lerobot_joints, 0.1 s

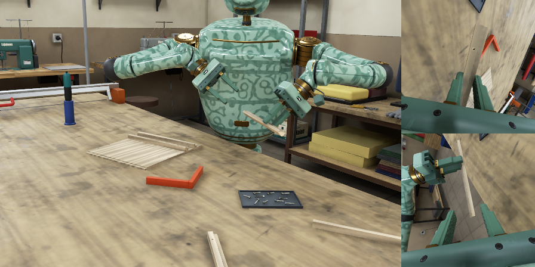R joints 83 51 -69 138 -129 57 65, 443 -29 203, 32 77 -56, 30 -64 -71, 45. L joints 88 49 -75 106 -107 60 62, 579 107 147, 30 -64 -71, 31 -64 71, 19. Torso joints 210. Base. Camera 1795 86 439, -95 -15 -26, -16 99 2
{"right_j1.pos": 83.3, "right_j2.pos": 50.6, "right_j3.pos": -68.9, "right_j4.pos": 137.5, "right_j5.pos": -129.1, "right_j6.pos": 57.5, "right_j7.pos": 64.9, "right_grip.pos": 41, "left_j1.pos": 88.0, "left_j2.pos": 48.8, "left_j3.pos": -74.7, "left_j4.pos": 105.7, "left_j5.pos": -106.9, "left_j6.pos": 60.4, "left_j7.pos": 61.7, "left_grip.pos": 17, "t1.pos": 210.0, "forward.pos": 0.0, "left.pos": 0.0, "turn_left.pos": 0.0}

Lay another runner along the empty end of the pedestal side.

{"right_j1.pos": 83.3, "right_j2.pos": 50.7, "right_j3.pos": -68.8, "right_j4.pos": 137.5, "right_j5.pos": -129.0, "right_j6.pos": 57.4, "right_j7.pos": 64.8, "right_grip.pos": 41, "left_j1.pos": 88.0, "left_j2.pos": 48.7, "left_j3.pos": -74.7, "left_j4.pos": 105.7, "left_j5.pos": -107.0, "left_j6.pos": 60.4, "left_j7.pos": 61.8, "left_grip.pos": 0, "t1.pos": 210.0, "forward.pos": 0.0, "left.pos": 0.0, "turn_left.pos": -4.5}
